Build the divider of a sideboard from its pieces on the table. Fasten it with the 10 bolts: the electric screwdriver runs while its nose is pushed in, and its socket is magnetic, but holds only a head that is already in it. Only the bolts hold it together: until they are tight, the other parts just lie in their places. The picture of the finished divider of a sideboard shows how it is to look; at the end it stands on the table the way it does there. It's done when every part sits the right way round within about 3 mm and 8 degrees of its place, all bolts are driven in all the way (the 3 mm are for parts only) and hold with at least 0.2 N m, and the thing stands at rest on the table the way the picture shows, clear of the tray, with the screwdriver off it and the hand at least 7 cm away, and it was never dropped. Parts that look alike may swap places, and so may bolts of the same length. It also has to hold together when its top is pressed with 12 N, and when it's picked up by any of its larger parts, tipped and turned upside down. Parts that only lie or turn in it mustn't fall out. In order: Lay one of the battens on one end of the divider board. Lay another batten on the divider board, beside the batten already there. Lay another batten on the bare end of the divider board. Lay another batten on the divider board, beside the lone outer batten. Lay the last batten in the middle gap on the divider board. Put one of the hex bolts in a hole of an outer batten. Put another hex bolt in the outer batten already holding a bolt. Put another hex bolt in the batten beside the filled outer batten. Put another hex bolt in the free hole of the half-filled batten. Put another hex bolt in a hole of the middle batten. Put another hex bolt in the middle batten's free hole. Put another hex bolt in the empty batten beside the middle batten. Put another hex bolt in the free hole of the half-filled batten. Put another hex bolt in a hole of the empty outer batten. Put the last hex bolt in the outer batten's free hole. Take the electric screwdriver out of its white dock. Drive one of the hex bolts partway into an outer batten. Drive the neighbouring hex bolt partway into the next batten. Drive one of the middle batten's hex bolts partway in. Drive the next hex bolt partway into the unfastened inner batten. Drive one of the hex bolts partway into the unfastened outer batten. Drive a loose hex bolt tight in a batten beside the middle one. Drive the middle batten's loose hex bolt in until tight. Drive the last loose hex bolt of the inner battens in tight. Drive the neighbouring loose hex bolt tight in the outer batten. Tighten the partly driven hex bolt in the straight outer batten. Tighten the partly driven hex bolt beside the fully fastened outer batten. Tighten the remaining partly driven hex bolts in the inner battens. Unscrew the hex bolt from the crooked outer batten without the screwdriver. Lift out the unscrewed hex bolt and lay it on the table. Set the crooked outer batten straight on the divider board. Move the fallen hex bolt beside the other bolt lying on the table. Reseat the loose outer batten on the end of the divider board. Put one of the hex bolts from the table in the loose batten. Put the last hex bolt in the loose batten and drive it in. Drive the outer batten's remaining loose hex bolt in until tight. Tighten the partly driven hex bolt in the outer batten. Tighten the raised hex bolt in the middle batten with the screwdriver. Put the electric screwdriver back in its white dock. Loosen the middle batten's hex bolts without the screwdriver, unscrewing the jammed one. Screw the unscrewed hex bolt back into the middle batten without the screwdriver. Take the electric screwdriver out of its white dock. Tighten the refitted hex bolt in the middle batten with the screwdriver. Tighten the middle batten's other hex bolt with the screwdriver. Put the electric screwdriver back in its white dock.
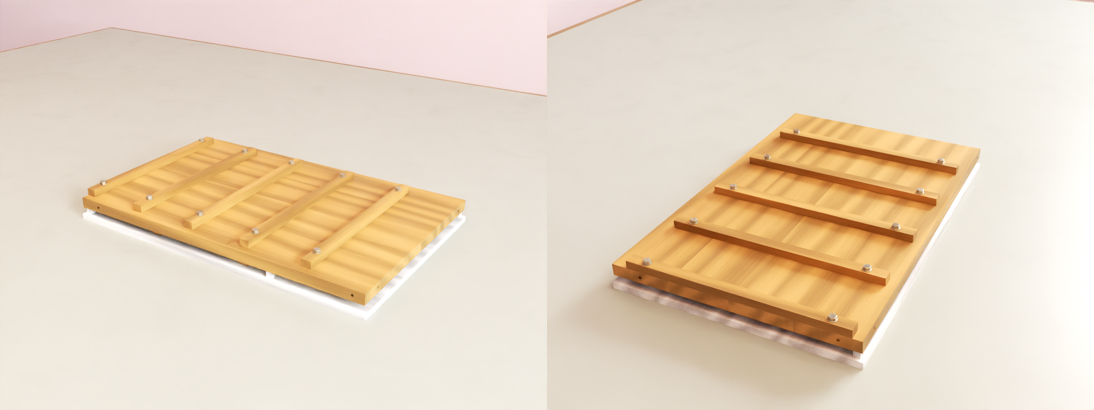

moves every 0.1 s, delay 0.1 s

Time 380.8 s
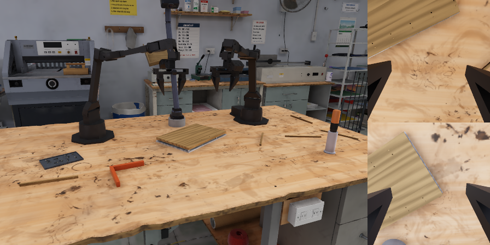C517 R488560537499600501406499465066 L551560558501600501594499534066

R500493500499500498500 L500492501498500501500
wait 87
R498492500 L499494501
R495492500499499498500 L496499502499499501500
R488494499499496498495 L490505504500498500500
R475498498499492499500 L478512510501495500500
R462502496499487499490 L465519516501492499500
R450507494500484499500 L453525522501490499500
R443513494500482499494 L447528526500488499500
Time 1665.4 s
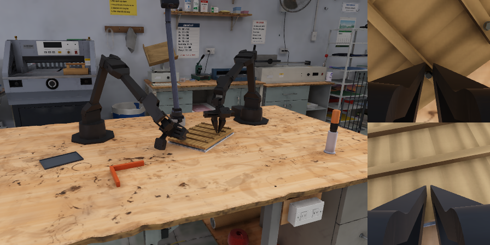C517 R507612543555561556569504428004 L547614565506600498599495514007

hold
L497492497498500502505
hold
hold
hold
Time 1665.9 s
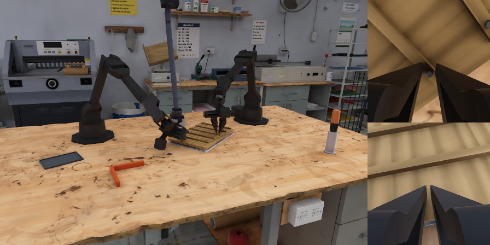C517 R507612543555561556569504428004 L547614565506600498599495514012

hold
hold
hold
hold
hold
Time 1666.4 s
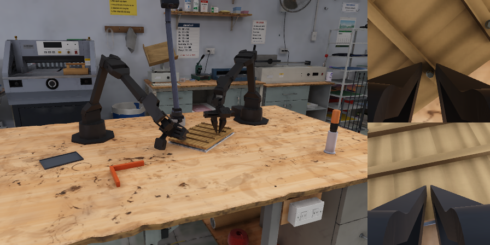C517 R507612543555561556569504428004 L547614565506600498599495514012

hold
hold
hold
hold
hold
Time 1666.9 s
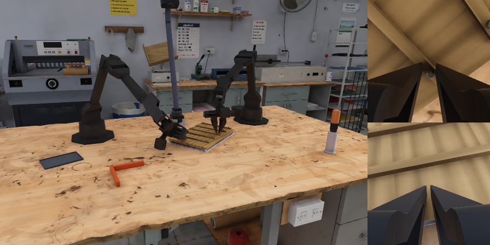C517 R507612543555561556569504428004 L547614565506600498599495514012

hold
hold
hold
hold
hold
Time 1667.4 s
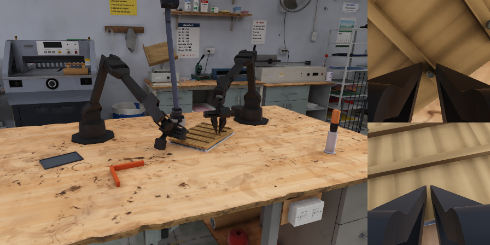C517 R507612543555561556569504428004 L547614565506600498599495514012

hold
hold
hold
hold
hold
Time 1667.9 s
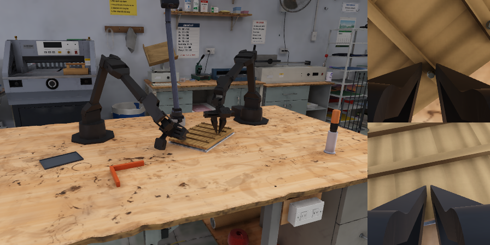C517 R507612543555561556569504428004 L547614565506600498599495514012

hold
hold
hold
hold
hold
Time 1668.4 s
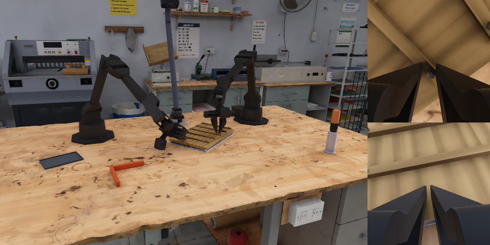C517 R507612543555561556569504428004 L547614565506600498599495514012

hold
hold
hold
hold
hold
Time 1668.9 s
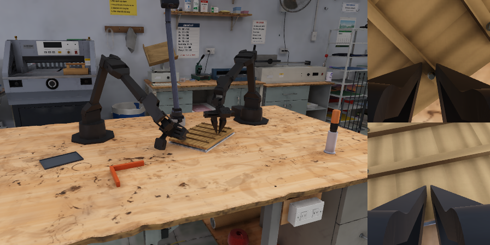C517 R507612543555561556569504428004 L547614565506600498599495514012

hold
hold
hold
hold
hold
